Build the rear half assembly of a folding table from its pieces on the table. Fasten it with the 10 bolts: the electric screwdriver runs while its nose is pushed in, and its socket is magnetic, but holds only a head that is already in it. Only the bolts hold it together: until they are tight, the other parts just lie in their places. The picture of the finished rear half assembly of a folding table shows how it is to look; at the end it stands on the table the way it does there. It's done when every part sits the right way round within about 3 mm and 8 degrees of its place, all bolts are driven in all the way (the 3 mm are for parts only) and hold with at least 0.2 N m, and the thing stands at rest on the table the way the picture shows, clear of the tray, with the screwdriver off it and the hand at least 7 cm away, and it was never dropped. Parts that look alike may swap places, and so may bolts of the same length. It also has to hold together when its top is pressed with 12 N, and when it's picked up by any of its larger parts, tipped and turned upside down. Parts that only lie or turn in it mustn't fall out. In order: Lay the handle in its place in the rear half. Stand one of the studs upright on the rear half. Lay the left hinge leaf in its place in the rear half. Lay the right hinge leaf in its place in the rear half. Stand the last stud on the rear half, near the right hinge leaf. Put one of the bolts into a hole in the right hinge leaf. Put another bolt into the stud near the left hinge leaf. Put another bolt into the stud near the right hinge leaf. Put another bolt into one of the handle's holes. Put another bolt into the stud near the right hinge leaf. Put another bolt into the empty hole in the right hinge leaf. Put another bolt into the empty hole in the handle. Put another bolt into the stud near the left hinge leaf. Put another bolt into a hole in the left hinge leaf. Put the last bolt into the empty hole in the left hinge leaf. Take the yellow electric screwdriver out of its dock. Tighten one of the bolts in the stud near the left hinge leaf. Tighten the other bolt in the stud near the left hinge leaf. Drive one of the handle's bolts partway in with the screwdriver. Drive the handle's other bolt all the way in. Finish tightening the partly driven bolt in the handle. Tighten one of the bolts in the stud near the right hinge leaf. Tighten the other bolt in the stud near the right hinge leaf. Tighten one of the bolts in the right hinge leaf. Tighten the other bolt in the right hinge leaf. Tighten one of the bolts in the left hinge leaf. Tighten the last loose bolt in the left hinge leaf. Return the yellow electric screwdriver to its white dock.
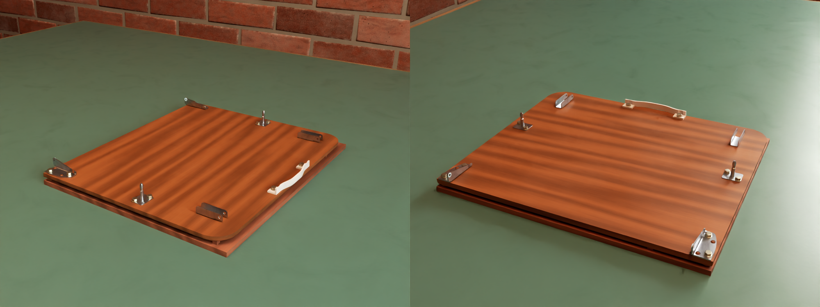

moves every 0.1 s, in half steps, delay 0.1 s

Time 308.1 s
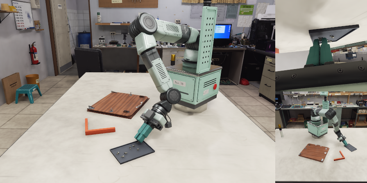C519 R501615434441562449566501425006e506509492

R496482502521500475500
R497482506522500470500
R497482515521502466500
R495482530516506466500
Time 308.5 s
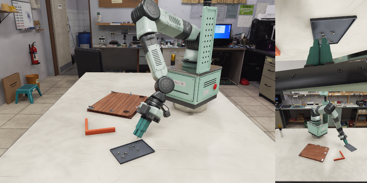C519 R500611435455579460566499425006e509495495

R491480548507508467500
R489480565498510467500
R487482577490512469500
R484486585485514472500
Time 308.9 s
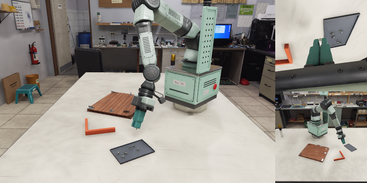C519 R498607446473589464559486420006e509484505

R481490596482518475500
R480492599482518478500
R481494601486518478500
R486496601493518479500
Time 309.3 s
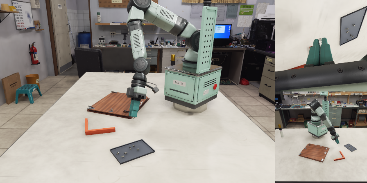C519 R495604467484588455544466417006e501484534

R490500596500516479500
R493504588506514481500
R497508574513512482500
R499510566518512483500
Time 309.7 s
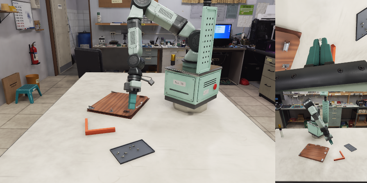C519 R493605487492590458528461412006e503481551

R502512558520512482500
R506512554522510482500
R505510552524510481500
R504508550524512481500e520486401
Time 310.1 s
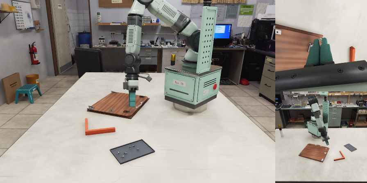C519 R494607500502596472516472405006e507474539

R504508550521512480500
R505510552522512477500
R506510549520514478500
R506508549520514478500e500524445
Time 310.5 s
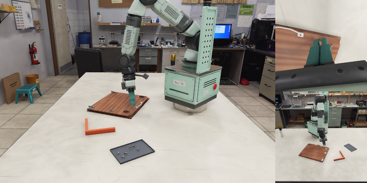C519 R495609510516598486504486401006e510473522

R506508545516512480500
R505506536514510484500
R503504528511510487500
R502502517506506490500
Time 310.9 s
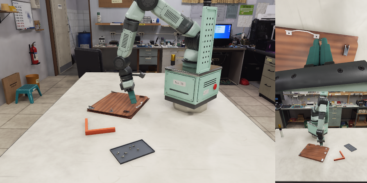C519 R496610519529596495493497400006e509478514

R501502511503504494500
hold
hold
hold
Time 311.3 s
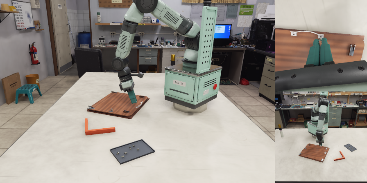C519 R496610521532595497490500400006e508480512

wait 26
R504510500
R506522499
R506524499
R503518501
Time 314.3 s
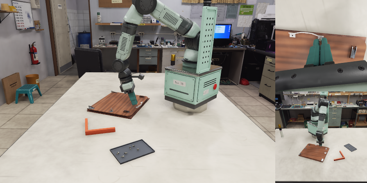C519 R497613521532595497490500400006e507481513

R501512502
R500508500
hold
R500504500
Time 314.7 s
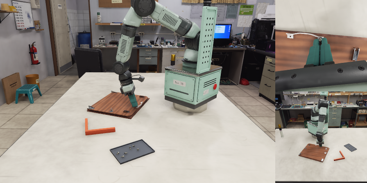C519 R497616521532595497490500400006e506484513

R500504500
R500504500
hold
hold
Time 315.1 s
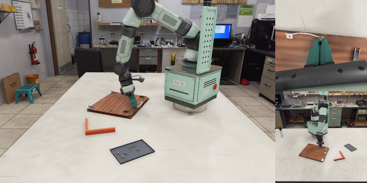C519 R497616521532595497490500400006e505484513

R502500499
hold
hold
hold
Re491494539
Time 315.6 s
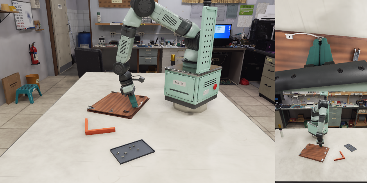C519 R498616521532595497490500400006e505484513

hold
hold
hold
R498500501
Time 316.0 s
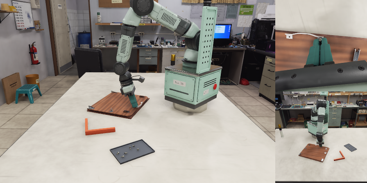C519 R498616521532595497490500400006e504483518

hold
hold
hold
hold
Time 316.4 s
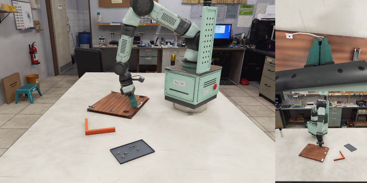C519 R497616521532595497490500400006e504483518

hold
hold
R500500500500500500505
R500500500500500500504
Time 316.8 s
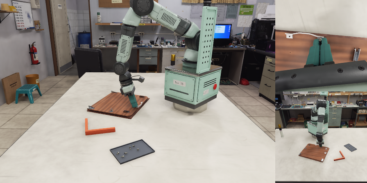C519 R497616521532595497490500400006e504483518

hold
R500492500
R500480500
R496472500
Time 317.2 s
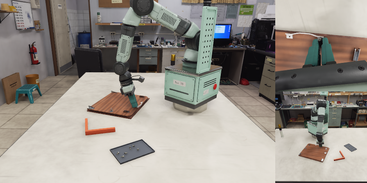C519 R498616521532595497490500400010e504483518

R492472502
R489476501
R491484500
R496490500
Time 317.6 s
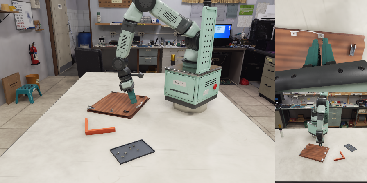C519 R496610521532595497490500400010e507479518

hold
hold
hold
hold
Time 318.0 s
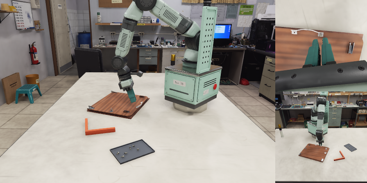C519 R495609521532595497490500400010e507478518

hold
hold
hold
hold
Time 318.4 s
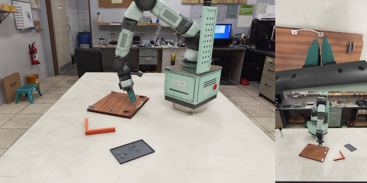C519 R495609521532595497490500400010e507478518

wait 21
R498500492501496502505
R497496472500490504500
R492494447500484509500
R489492424500476516500
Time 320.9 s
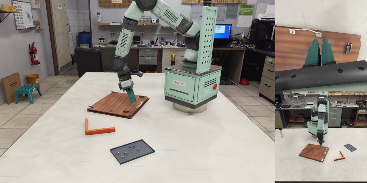C519 R495609519531595498494500400014e508477516

R488490405499470519497
R487490398499468519500
R486492397497468520507
R486496397495470521500
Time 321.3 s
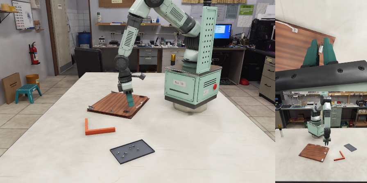C519 R493607503520598502511500401015e516475503

R486496397494470519500
R487498396492468520500
R486498394492468518500
R486498394492468518500
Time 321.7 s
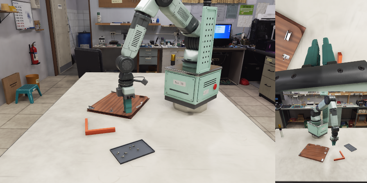C519 R489606480505600502535500406012e523475492

R487500391489468517500
R488504393489468517500
R489506390486468516500
R491506389486468516500
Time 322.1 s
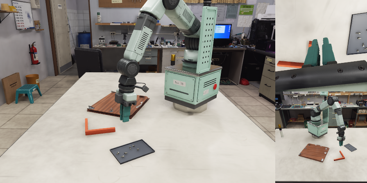C519 R486606454491599494558500419012e528479483

R489508395485468515500
R490510401486470512500
R489508411488474511500
R492508425489478508500
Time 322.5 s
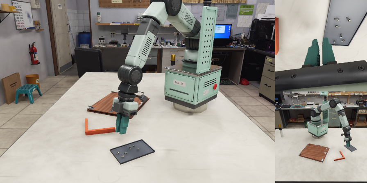C519 R484608431484597481576500435012e528486478

R494506446490484507500
R495502464493490504500
R497500477495494503500
R498500492
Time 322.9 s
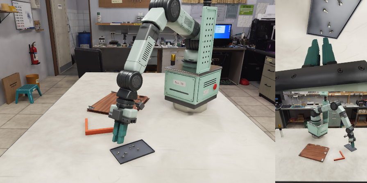C519 R482609419482594473583500445012e527491476

hold
hold
hold
R500500500
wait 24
R500504500495500503500
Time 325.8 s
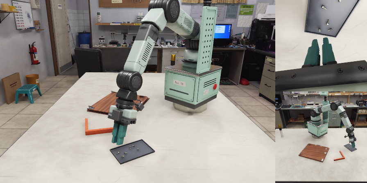C519 R482609417481594471584500446012e526492476

R500508500488500507500
R500510500482500512500
R499512498474502516500
R498514501471502518500
